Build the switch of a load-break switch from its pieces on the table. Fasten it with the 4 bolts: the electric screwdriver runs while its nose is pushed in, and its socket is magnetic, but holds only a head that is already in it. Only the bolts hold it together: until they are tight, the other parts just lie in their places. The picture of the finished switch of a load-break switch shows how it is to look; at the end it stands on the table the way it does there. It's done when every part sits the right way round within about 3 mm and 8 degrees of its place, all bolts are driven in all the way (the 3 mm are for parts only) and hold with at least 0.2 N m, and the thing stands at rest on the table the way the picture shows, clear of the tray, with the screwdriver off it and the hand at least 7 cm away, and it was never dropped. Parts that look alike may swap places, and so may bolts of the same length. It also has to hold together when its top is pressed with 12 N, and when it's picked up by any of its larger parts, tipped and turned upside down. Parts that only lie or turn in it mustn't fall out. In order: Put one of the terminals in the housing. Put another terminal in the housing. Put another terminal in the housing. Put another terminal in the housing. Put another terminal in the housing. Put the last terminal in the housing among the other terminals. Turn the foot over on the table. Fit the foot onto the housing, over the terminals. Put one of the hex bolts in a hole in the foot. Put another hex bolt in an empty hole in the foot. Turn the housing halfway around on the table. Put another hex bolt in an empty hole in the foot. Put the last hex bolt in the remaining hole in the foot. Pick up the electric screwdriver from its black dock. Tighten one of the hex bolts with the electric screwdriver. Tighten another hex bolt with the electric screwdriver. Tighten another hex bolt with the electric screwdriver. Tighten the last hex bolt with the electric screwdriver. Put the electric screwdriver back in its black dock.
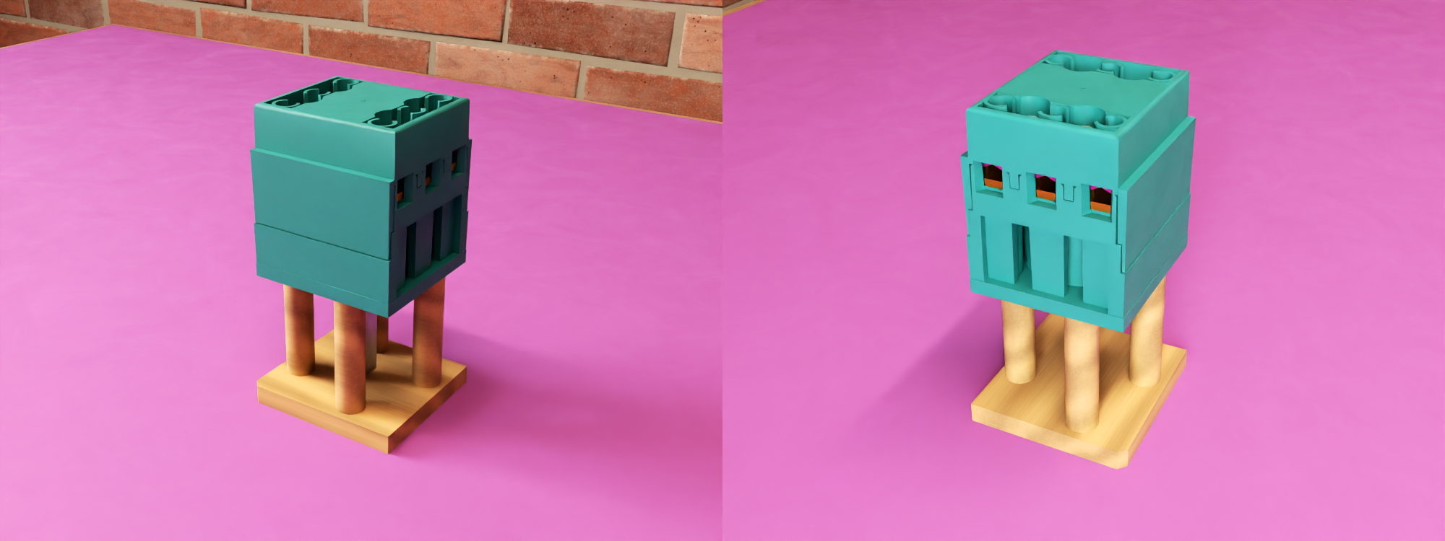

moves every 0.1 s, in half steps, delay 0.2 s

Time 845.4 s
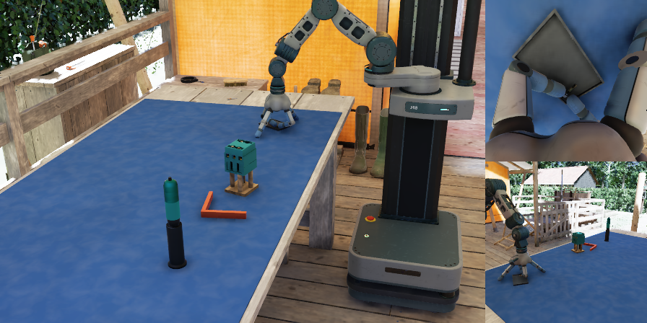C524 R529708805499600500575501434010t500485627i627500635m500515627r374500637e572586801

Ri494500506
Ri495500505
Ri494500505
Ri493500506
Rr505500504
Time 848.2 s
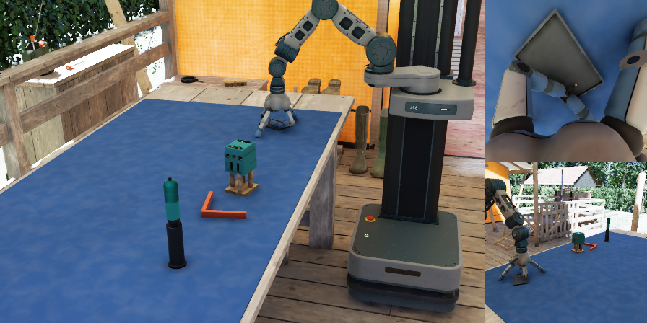C524 R529708805499600500575501434010t500485627i626500636m500515627r375500637e573586801

Ri489500509r507500506
Ri489500510
Rr508500507
Ri488500510r509500507
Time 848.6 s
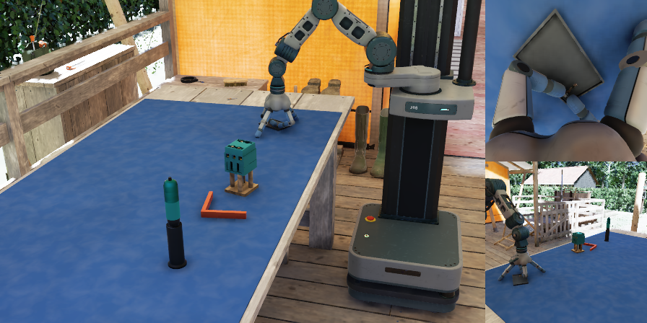C524 R529708805499600500575501434010t500485627i625500637m500515627r375500638e573585801

Ri490500508
Ri490500508r509500508
Rt500505500i496500504m500495500r503500503
Ri498500502r501500501
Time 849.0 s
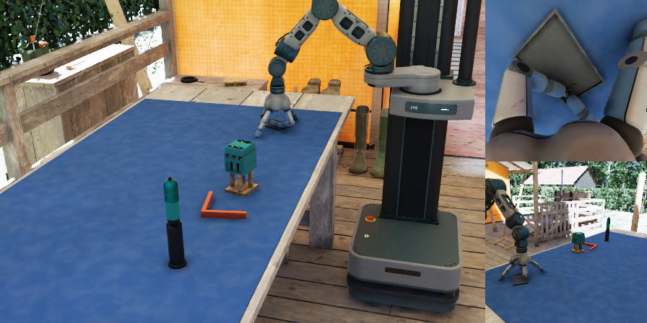C524 R529708805499600500575501434010t500485627i625500637m500515627r376500637e572586801

Rt500505500i498500502m500495500
Rt500500499i498500502m500500499
Rt500501498i496500503m500498497r504500504
Ri494500506r506500506
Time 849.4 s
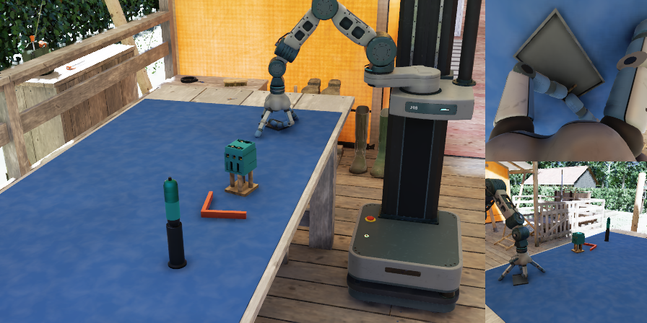C524 R529708805499600500575501434003t500489628i626500636m500512628r375500637e573586801

Rm500497498
Rr507500506
Ri493500506r507500507
Rt500502499i493500507m500497498
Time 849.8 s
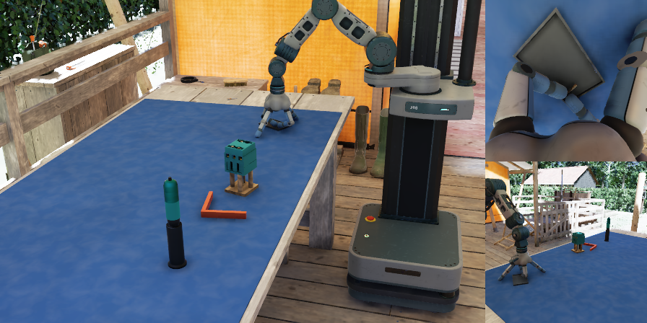C524 R529708805499600500575501434003t500489627i626500636m500512627r376500638e573586801

Rm500496497r506500506
Rt500503498i494500506r508500507
Ri493500507
hold
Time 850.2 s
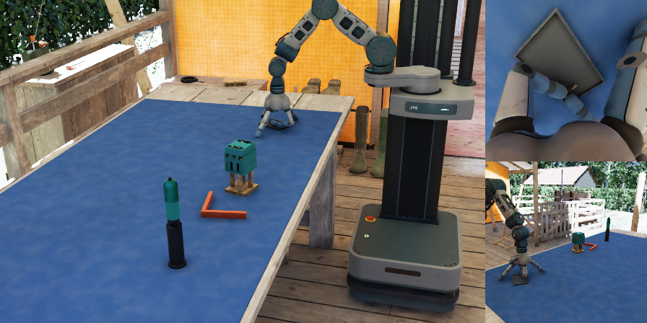C524 R529708805499600500575501434003t500489627i626500637m500511627r376500638e573585801

hold
R500508500
R501506498
R499506497
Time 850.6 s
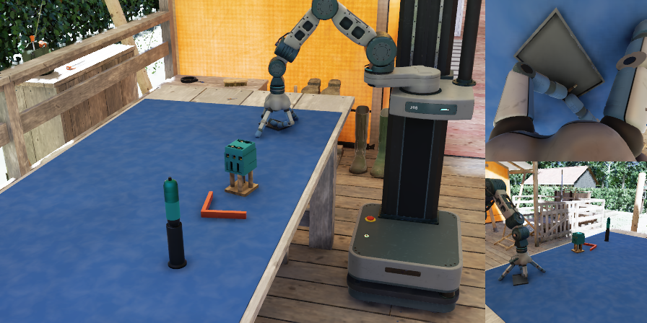C524 R529708805499600500575501434003t500489627i625500637m500512627r376500638e573585801

R499504497i493500507
R500504500
R500504500i493500507r508500506
R500502500
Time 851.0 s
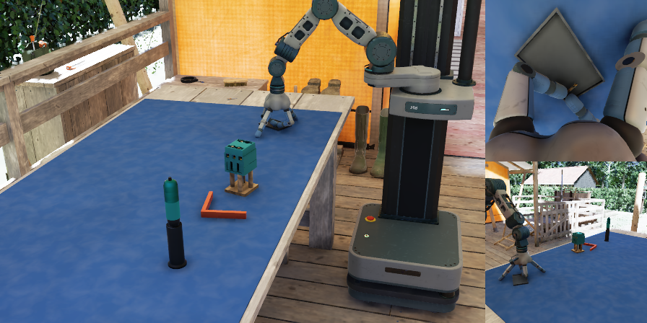C524 R529708805499600500575501434003t500489627i624500638m500512627r377500639e573585801

R500500500i492500506r507500506
R502500501i492500506
R502498501r507500505
R501496503i493500505r507500505
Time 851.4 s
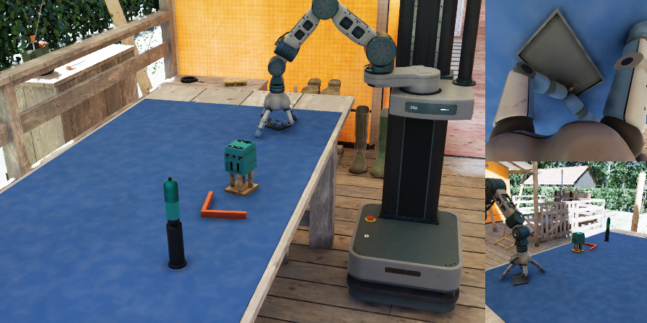C524 R529707805499600500575501434003t500489627i621500640m500512627r379500641e573585800

R500492500i493500505r507500505
R502488501i493500505r507500505
R503482499i493500505r507500505
R501476498i493500505m500495496r507500505
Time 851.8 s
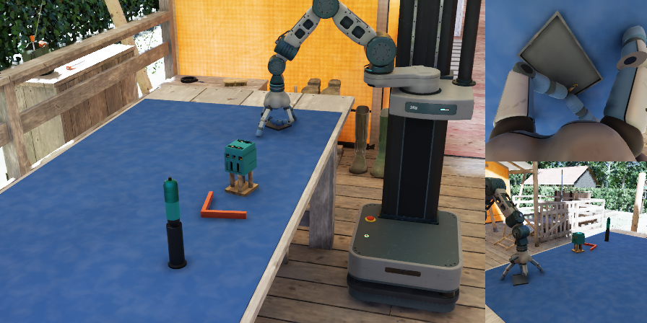C524 R529706805500600500575500434003t500489627i615500645m500512627r385500645e574584801

R501474498i493500505r507500505
R498472499i493500504r507500504
R498470499i492500504r507500504
R497468498i492500504r506500503
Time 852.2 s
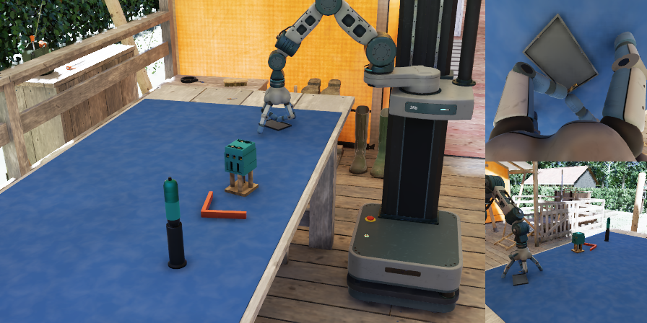C524 R529701805500600500575501434003t500489627i607500651m500512627r393500651e576581800

R498474499i494500503r506500503
R498486499r505500502
hold
Rr502500501
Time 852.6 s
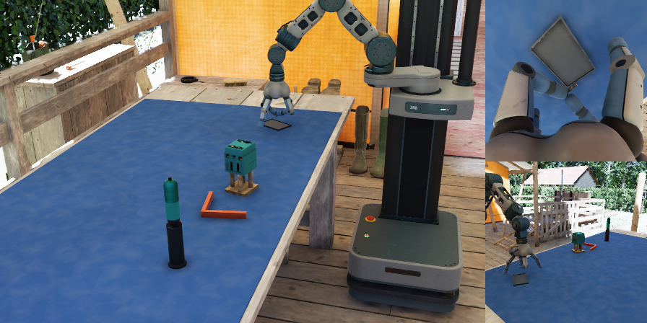C524 R529695805500600500575501434003t500489627i599500655m500512627r400500655e579578800

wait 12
R500496500
R500482500
R500470500
R502466501
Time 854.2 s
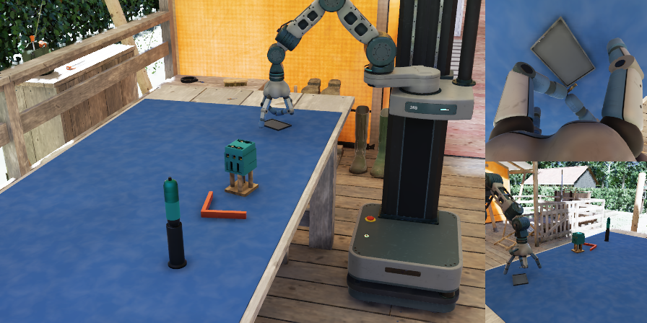C524 R529695805500600500575500434003t500489627i598500655m500512627r403500656e579578800

R502474501
R502486501
hold
R500498500
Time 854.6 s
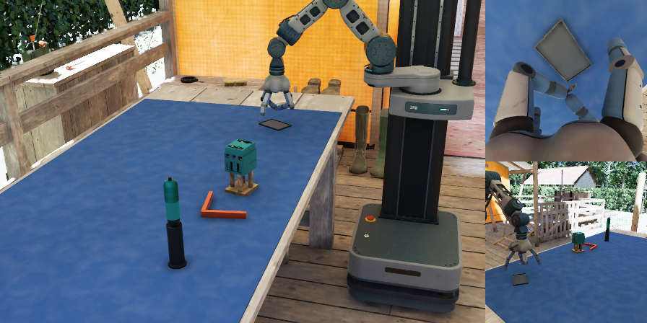C524 R529689805500600500575501434003t500489627i598500655m500512627r403500656e582575799

hold
hold
B502500500
B508500500
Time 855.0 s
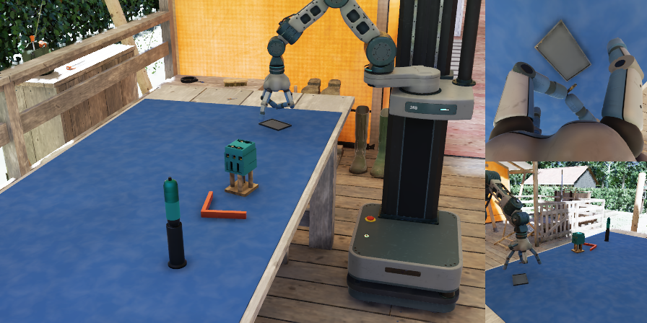C524 R529688805500600500575500434003t500489627i598500655m500512627r403500656e583575799

B518500500
B529500500
B540500500
B549500500
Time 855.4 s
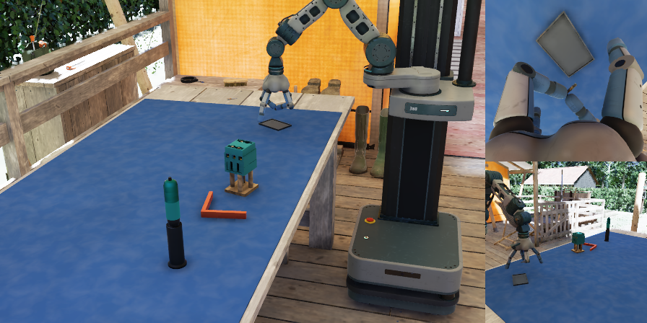C524 R527688800500600500575500434003t500489627i598500655m500512627r403500656e581575796

B555500499
R500500500 B561500499
B565500499
B567500500
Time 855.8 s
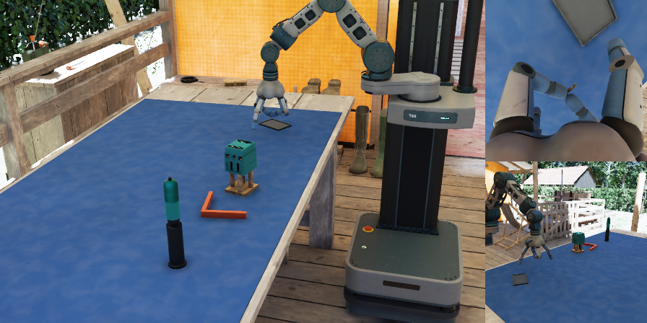C524 R521688779500600500575500434003t500489627i598500655m500512627r403500656e576575777

B567500500
R500500500t500502498 B565500500
B560500499
B555500499
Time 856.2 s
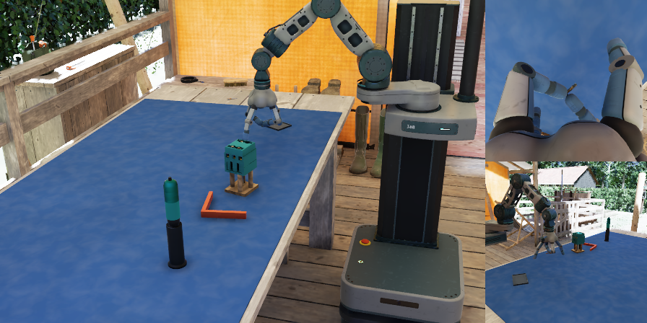C524 R512688752500600500575500434003t500489627i598500655m500511627r403500656e567575749

B548500499
B539500500
B529500500
B518500500
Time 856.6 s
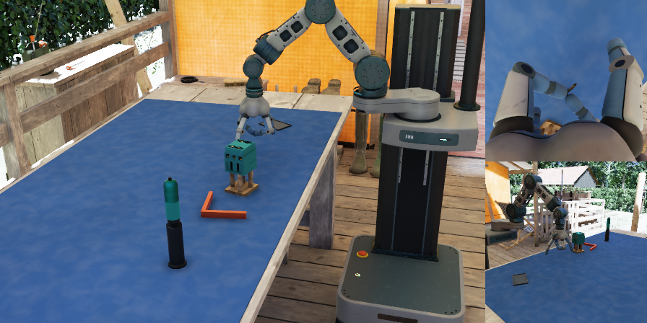C524 R506688730500600501575500434003t500489627i598500655m500511627r403500656e560575726

hold
hold
Rt500503498
hold
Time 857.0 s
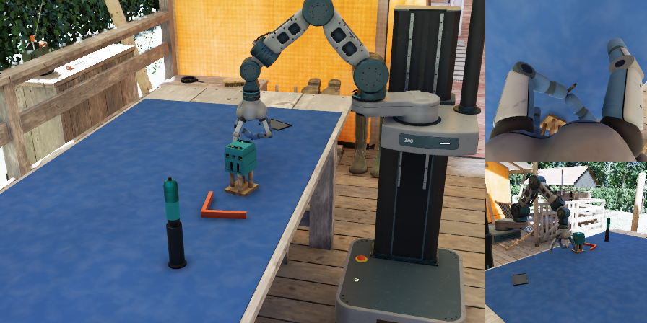C524 R504688724500600500575500434003t500489627i598500655m500511627r403500656e557575718

hold
hold
hold
hold
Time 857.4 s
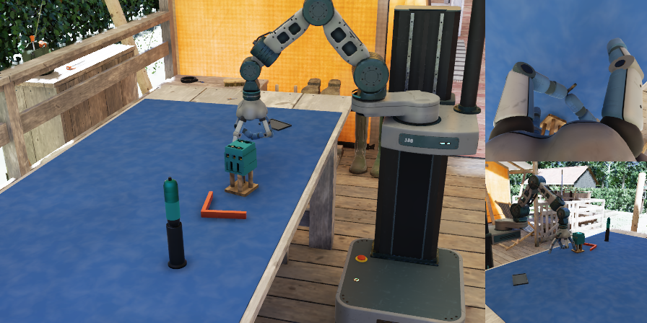C524 R504688724500600500575500434003t500489628i598500655m500511627r403500656e558575718

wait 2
Rt500503497
hold
Rm500496497
R500498500
R500482500
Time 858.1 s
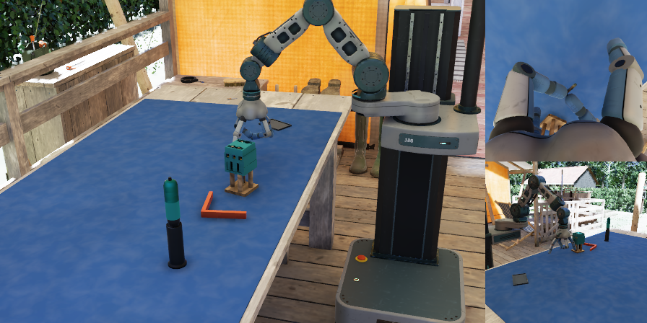C524 R504688724500600500575500434003t500489627i598500655m500511627r403500656e558575718

R499460502m500496496
R499436502
R502418501
R501408491
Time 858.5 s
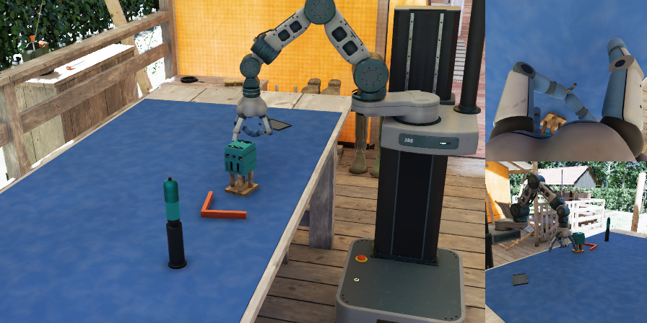C524 R504684724500600500575501434003t500489627i598500655m500511627r403500656e560573718

R500404476500498500500
R494426448501496498500
R492454422499492497500
R488480403499492497500
